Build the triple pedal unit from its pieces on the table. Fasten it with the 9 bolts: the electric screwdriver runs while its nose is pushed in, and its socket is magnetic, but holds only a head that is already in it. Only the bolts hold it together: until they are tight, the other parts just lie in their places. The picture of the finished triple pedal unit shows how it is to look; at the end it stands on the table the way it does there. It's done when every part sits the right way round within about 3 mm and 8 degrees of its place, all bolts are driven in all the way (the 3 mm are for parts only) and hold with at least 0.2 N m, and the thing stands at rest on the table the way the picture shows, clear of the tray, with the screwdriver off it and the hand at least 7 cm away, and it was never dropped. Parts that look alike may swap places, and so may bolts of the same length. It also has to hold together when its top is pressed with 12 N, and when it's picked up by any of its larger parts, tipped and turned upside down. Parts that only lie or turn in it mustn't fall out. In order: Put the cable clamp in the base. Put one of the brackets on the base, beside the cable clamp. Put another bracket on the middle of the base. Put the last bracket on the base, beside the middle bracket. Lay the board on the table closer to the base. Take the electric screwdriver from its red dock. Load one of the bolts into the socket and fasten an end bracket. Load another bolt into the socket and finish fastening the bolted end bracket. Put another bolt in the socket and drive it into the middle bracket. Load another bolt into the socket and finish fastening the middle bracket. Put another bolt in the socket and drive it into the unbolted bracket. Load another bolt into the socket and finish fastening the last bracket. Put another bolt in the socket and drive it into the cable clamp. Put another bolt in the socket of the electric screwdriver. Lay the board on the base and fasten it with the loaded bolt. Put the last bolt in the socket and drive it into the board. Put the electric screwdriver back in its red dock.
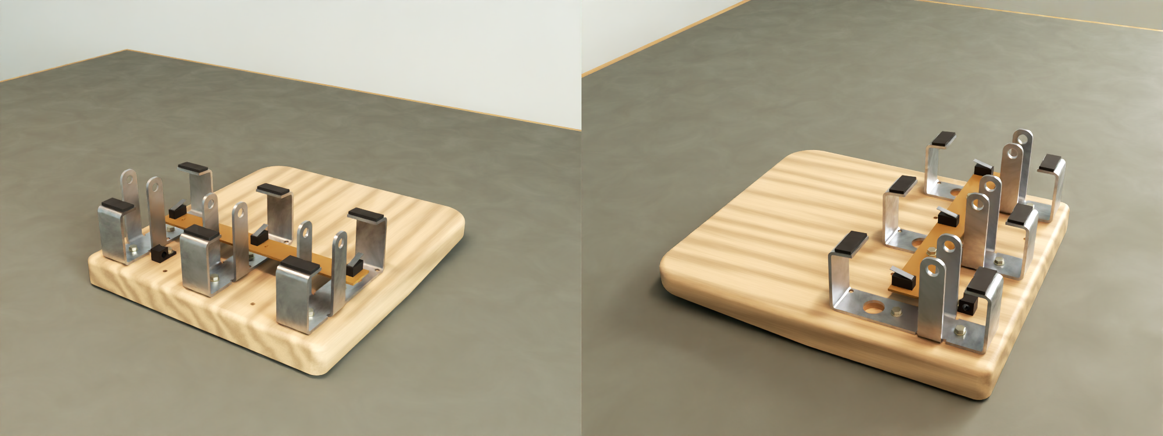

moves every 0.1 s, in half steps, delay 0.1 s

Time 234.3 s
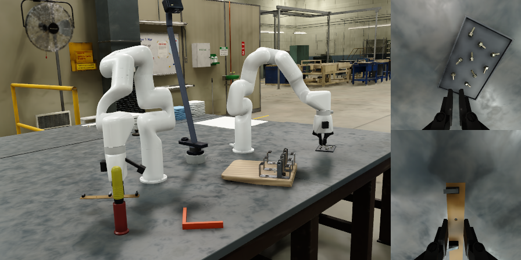C511 R423623568500600500498500400026e431497649 L673625746501600500600499492010e588501750

R607504487499494498500
R610504495499494498500
R608504502500496500500
R605504510500496500500
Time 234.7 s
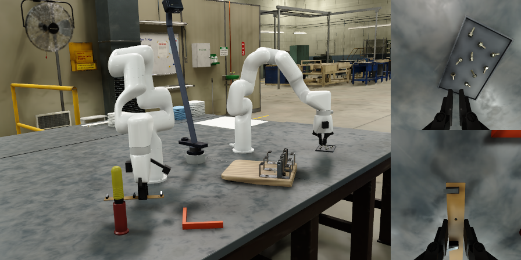C511 R447624566500600500502500400026e435496645 L673625746501600500600499492010e588501750

R605504516499496498500
R607504524499494498500
R603502530
R604502538500496500500
